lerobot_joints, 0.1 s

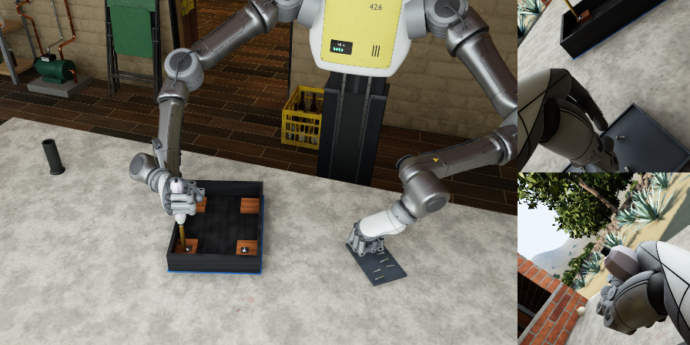R joints 49 50 -79 57 31 54 131, 743 -234 212, -10 99 3, 99 10 4, 0, tips 23 66 114, 22 45 69, 6 43 69, -11 40 64. L joints 43 47 -61 99 72 -46 -15, 612 140 29, -4 -2 -100, -40 92 0, 1, tips 18 -38 123, 19 -64 124, 7 -47 80, -11 -44 71. Torso joints 756. Base. Camera 1455 127 863, -77 -25 -59, -32 95 0
{"right_j1.pos": 49.1, "right_j2.pos": 49.5, "right_j3.pos": -79.4, "right_j4.pos": 57.2, "right_j5.pos": 30.8, "right_j6.pos": 54.2, "right_j7.pos": 131.0, "right_grip.pos": 0, "right_thumb_x.pos": 22.9, "right_thumb_y.pos": 65.6, "right_thumb_z.pos": 114.1, "right_index_x.pos": 22.3, "right_index_y.pos": 44.5, "right_index_z.pos": 69.3, "right_middle_x.pos": 5.6, "right_middle_y.pos": 43.4, "right_middle_z.pos": 69.0, "right_ring_x.pos": -10.6, "right_ring_y.pos": 40.0, "right_ring_z.pos": 64.0, "left_j1.pos": 43.2, "left_j2.pos": 46.9, "left_j3.pos": -61.0, "left_j4.pos": 98.9, "left_j5.pos": 72.0, "left_j6.pos": -46.4, "left_j7.pos": -14.6, "left_grip.pos": 1, "left_thumb_x.pos": 17.5, "left_thumb_y.pos": -37.8, "left_thumb_z.pos": 122.7, "left_index_x.pos": 19.0, "left_index_y.pos": -64.0, "left_index_z.pos": 124.2, "left_middle_x.pos": 6.7, "left_middle_y.pos": -46.9, "left_middle_z.pos": 80.3, "left_ring_x.pos": -10.8, "left_ring_y.pos": -43.8, "left_ring_z.pos": 71.2, "t1.pos": 755.8, "forward.pos": 0.0, "left.pos": 0.0, "turn_left.pos": 0.0}

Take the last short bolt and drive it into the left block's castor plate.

{"right_j1.pos": 49.0, "right_j2.pos": 49.1, "right_j3.pos": -79.5, "right_j4.pos": 56.8, "right_j5.pos": 30.8, "right_j6.pos": 54.2, "right_j7.pos": 130.9, "right_grip.pos": 0, "right_thumb_x.pos": 23.8, "right_thumb_y.pos": 69.0, "right_thumb_z.pos": 112.0, "right_index_x.pos": 22.3, "right_index_y.pos": 50.6, "right_index_z.pos": 62.4, "right_middle_x.pos": 6.4, "right_middle_y.pos": 47.4, "right_middle_z.pos": 65.1, "right_ring_x.pos": -11.1, "right_ring_y.pos": 47.0, "right_ring_z.pos": 57.3, "left_j1.pos": 43.3, "left_j2.pos": 46.9, "left_j3.pos": -61.0, "left_j4.pos": 98.7, "left_j5.pos": 72.1, "left_j6.pos": -46.4, "left_j7.pos": -14.6, "left_grip.pos": 1, "left_thumb_x.pos": 17.9, "left_thumb_y.pos": -38.0, "left_thumb_z.pos": 122.7, "left_index_x.pos": 18.9, "left_index_y.pos": -64.2, "left_index_z.pos": 124.2, "left_middle_x.pos": 6.8, "left_middle_y.pos": -47.1, "left_middle_z.pos": 80.3, "left_ring_x.pos": -10.8, "left_ring_y.pos": -43.9, "left_ring_z.pos": 70.6, "t1.pos": 755.7, "forward.pos": 0.0, "left.pos": 0.0, "turn_left.pos": 0.0}
